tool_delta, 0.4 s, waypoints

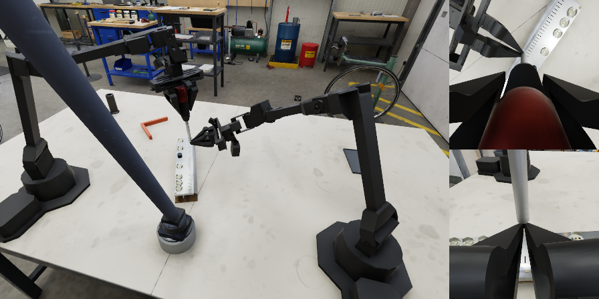R -101 450 630, -92 37 -13, -14 1 99, 1. L -121 321 628, 8 100 -1, -81 6 -59, 35. Camera 571, 0 60 80, 100 -1 0

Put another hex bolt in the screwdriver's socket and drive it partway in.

R500500500500500500499 L500500500500500518489
